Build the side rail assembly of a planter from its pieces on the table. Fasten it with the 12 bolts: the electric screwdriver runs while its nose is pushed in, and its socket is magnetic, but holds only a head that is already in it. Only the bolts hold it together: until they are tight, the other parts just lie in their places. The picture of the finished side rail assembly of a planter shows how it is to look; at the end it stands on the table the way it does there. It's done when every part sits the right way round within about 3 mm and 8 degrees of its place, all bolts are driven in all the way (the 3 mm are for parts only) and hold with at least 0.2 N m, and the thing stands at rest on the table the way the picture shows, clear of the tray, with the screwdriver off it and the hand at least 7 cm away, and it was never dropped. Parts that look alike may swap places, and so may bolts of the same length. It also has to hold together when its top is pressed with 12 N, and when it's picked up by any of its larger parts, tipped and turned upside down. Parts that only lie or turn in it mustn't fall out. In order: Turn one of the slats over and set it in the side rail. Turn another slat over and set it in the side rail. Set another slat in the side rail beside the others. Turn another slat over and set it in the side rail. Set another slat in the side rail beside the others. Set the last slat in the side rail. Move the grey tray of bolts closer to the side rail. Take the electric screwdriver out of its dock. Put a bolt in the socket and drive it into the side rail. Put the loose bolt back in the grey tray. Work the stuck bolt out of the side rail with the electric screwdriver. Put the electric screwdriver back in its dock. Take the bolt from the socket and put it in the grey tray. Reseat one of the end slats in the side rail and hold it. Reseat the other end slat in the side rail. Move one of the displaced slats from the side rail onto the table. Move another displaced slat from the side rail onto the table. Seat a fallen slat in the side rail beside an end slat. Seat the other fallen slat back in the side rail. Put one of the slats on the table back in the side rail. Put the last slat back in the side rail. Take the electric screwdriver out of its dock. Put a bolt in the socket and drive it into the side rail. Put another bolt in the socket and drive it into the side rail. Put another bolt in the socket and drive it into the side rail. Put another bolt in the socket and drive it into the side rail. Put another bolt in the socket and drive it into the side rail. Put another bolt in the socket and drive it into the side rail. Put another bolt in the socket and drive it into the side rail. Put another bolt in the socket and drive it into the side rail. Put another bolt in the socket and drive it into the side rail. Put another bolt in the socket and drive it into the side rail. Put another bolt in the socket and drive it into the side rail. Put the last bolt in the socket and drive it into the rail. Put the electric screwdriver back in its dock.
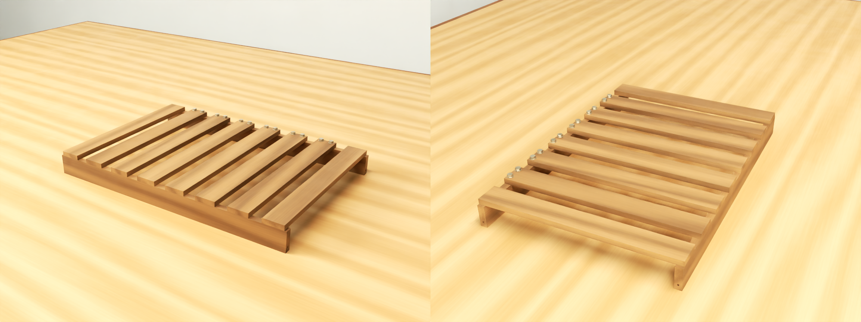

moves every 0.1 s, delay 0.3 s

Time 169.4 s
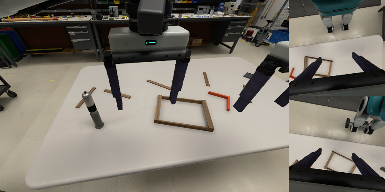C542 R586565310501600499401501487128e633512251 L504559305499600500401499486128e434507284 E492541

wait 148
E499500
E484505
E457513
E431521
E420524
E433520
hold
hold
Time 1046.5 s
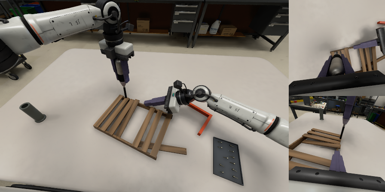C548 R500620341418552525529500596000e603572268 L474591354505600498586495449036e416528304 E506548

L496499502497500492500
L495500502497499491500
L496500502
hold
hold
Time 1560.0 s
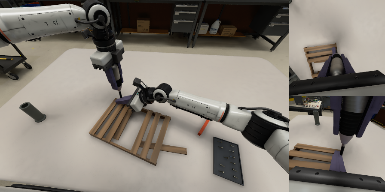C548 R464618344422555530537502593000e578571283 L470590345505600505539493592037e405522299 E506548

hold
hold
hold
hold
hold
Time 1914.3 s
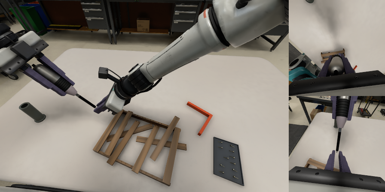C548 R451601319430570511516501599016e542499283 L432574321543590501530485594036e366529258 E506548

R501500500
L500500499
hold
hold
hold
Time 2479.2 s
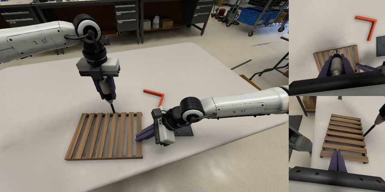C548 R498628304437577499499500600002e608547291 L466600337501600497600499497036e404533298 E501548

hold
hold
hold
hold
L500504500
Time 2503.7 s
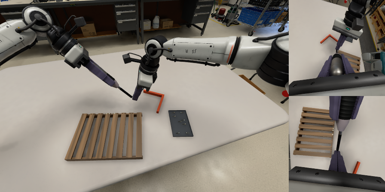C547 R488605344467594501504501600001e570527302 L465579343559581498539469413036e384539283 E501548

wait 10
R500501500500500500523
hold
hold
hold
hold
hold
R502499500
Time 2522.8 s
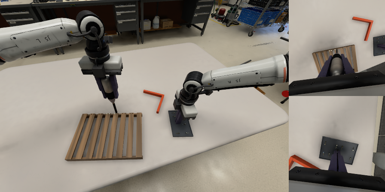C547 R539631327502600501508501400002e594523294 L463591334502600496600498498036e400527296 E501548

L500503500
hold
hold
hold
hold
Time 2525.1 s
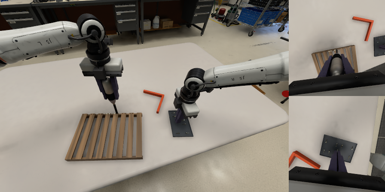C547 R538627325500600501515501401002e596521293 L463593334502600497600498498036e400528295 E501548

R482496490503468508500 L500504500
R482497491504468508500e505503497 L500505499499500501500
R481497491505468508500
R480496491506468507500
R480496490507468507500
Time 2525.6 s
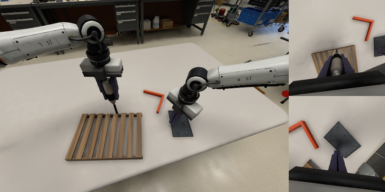C547 R530623320488599501565509424002e599522291 L463594334502600497600498498036e400529296 E501548

R481496490508468508500 L499504500
R482496491509469508500
R482496492510469508500
R481496491510469507500e501504500 L500504499
R482497491511469507500
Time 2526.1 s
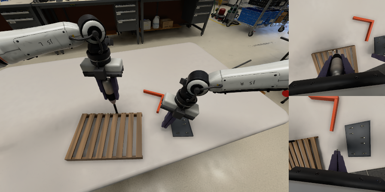C547 R520621315473596500594526477002e601525290 L463594334502600497600498498036e400528296 E501548

R481497490512470508500
R481497490513470508500
R482496490514470507500 L499504500
R482496491514471507500
R482496492515472508500e500504500 L499504499
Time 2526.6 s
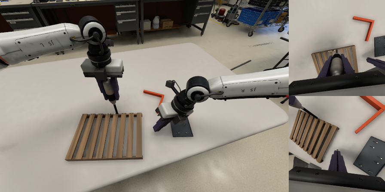C547 R512620310461592500587537533002e603529290 L463595334501600497600499498036e400529296 E501548

R482497491516472508500
R482497491517472508500
R482496490517472507500 L500504499
R483497491516475507500
R485500492515479506500
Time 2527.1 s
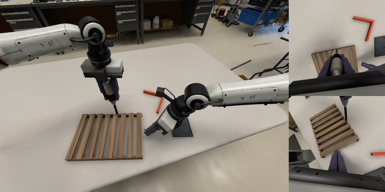C547 R501618305447585499544528585002e603532290 L463595334501600497600498498036e400529296 E501548

R490507494511485504500
R494512497506492503500 L499504500
R498514499503496502500
R500513500
R500511501
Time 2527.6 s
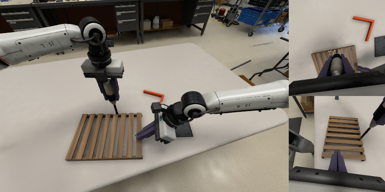C547 R493618302439579498502504600002e601537290 L463595334501600497600499498036e400529296 E501548

R500509501e496501503 L498504499
R501508501 Le499501499
R501510501
hold
hold
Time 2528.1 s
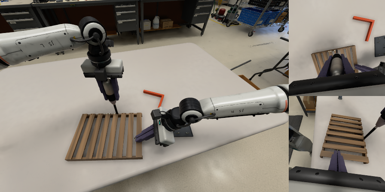C547 R492623302437577498498501600002e601540291 L463595334501600497600498498036e400530296 E501548

L499504500
hold
L499504500
hold
L499505500
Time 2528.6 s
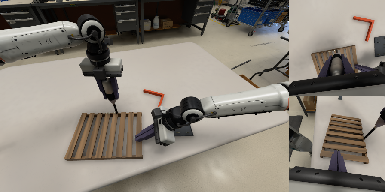C548 R497628304436577498498501600002e606544293 L469600337502600497600498497036e406534299 E501548

hold
hold
hold
hold
hold
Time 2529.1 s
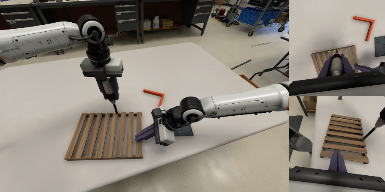C548 R497628304436577498498501600002e606544293 L469600337502600497600498497036e406534299 E501548

hold
hold
hold
hold
hold
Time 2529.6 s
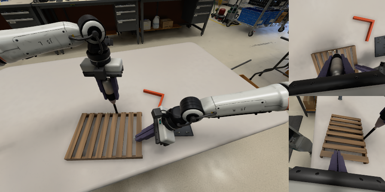C548 R497628304436577498498501600002e606544293 L469600337502600497600498497036e406534299 E501548

L499504500
L499505500
hold
hold
L499505500
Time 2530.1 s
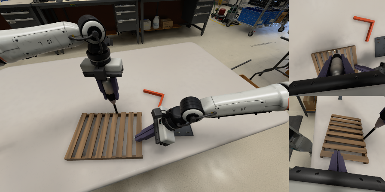C548 R497628304436577498498501600002e606544292 L469600337502600497600498498036e406534299 E501548

hold
L500506500
hold
hold
L499505500
hold
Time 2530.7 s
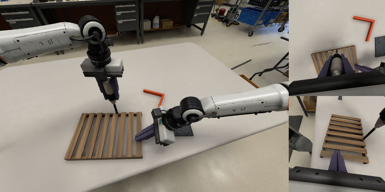C548 R497628304436577498498501600002e606544293 L469600337501600497600499497036e406534299 E501548

hold
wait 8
L499503500
L499499500
L497498500499500498500
L495499500499500496500
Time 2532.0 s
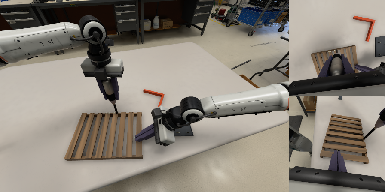C548 R497628304436577499498501600002e606544293 L469600337501600497600499497036e406534299 E501548

L493499500499500494500
L492499500499500493500
L494499500499500495500
hold
hold
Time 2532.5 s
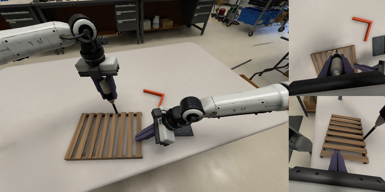C548 R497628304436577498498501600002e607544292 L467599337509600497600491497036e402535296 E501548

hold
hold
hold
hold
hold
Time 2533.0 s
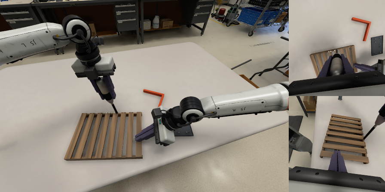C548 R497628304436577498498501600002e606544292 L466599337512599497599488497036e399536294 E501548

hold
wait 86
L497500500498500496500
L492501500498500492500
L487502500499500487500
L484503499499501483500
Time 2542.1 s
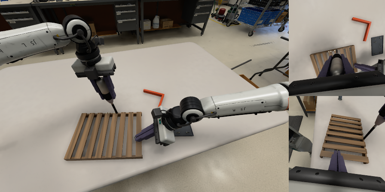C548 R497628304436577498498501600002e606544292 L466599337512599497599488497036e399536294 E501548

L485502500499500484500
L488501500498500488500
R502508500 L494497500498501493500
R502506500 L499493501
R502504500 L504487503501500499500
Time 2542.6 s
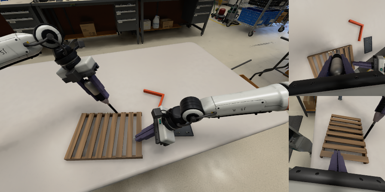C548 R497628304436577498498501600002e607544292 L459600337537593496593463498036e387541284 E501548

R502501500 L509481505501499497500
R502498500 L515477508501499493500
R501495500 L521474511501499490500
R500492501 L523476513501499489500
R500491501 L522479513502499490500
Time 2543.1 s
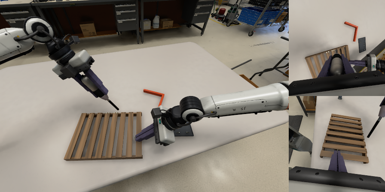C548 R498628304437578498499501600002e607544292 L461594338544590495590456498036e386541282 E501548

R500490507500500502500 L516485509502499492500
R500488516500501504500 L510490505501499495500
R499490527500501507500 L505495502
R498493536500501510500 L502498501500500499500
R498495542500501512500 L500499500
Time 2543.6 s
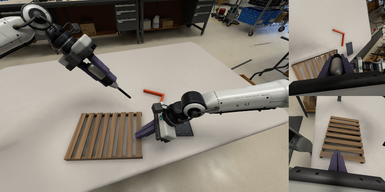C548 R498623306436577499499501600002e607542292 L472583344559581498581441498036e389541285 E501548

R499496545501502512500
R499498546501502512500
R498499546501502512500
R498497542501502512500
R498495537501501510500
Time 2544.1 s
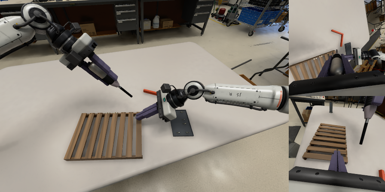C548 R497620327422563500501502600002e610553288 L472583344560580498580440498036e389541286 E501548

R497494528501501507500
R495493517500501505500
R495493508
R497495503
hold
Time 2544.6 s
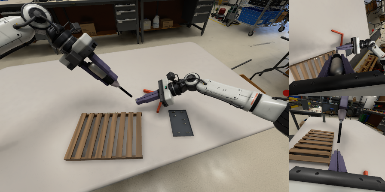C548 R495618346412548501502502600002e602567289 L472583344560580498580440498036e389541286 E501548

R499499500
hold
hold
hold
hold
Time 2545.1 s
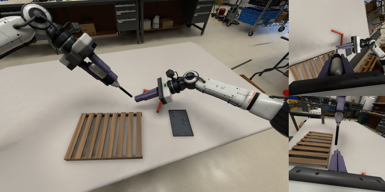C548 R494616348412547502503502600002e600567290 L472583344560580498580440498036e389541286 E501548

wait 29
R500499499
R499498497
R497496495
R496494494
R496494495
R496495497
R497495499
R498496500
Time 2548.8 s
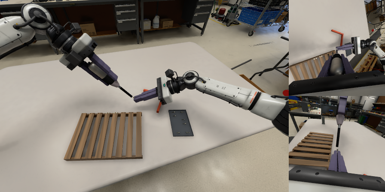C548 R493614346412547502503502600002e601566290 L472583344560580498580440498036e389541286 E501548

R499498500
R499499500500500499500
R498499500500500497500
R499500499500500494500
R500500499500500491500e496478509
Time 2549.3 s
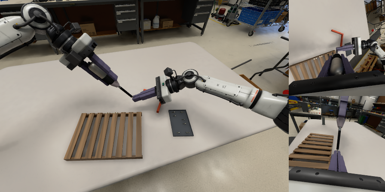C548 R492612346412547502503502600002e601565290 L472583344560580498580440498036e389541286 E501548

R501499499500500488500
R501498499500500487500
R502498499499500487500
R502498500499499490500
R501499500500499495500
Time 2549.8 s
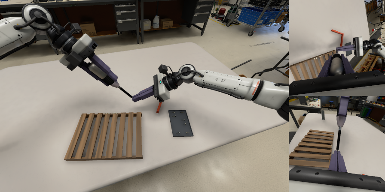C547 R485606344418557501503502600002e594550293 L466577342559580499580440498036e383535283 E501548

hold
hold
hold
hold
hold
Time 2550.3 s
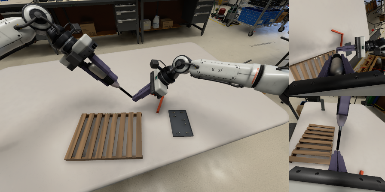C547 R487606343429571501502501600002e590542296 L466577342560580498580440498036e383535283 E501548

hold
L500499501502502500500
R500499499 L500500501507509500500
L500500500512516500500
L499499500515520500500
L499499500517521500500
L499499501518522499500
L498499501518524499500
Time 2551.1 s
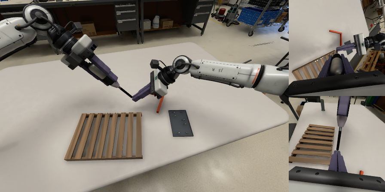C547 R486606343429570501503501600002e590542296 L466577342560580498579441482036e384536283 E501548

L498499502518525499500
R501501500 L499499502519525500500
L499499501519524500500
R500500500 L499499501517521500500
L499498501512515500500
